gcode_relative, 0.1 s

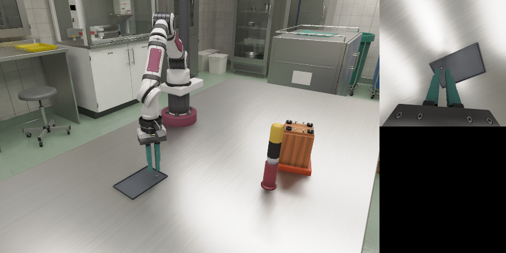R 225 -417 42, 0 0 -100, -54 -84 0, 12. Camera 745 -935 530, -53 73 -43, 81 59 0

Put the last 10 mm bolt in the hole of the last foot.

G91 G1 X-0.4 Y0.6 Z4.0 A0.0 B0.0 C1.4 S12.0
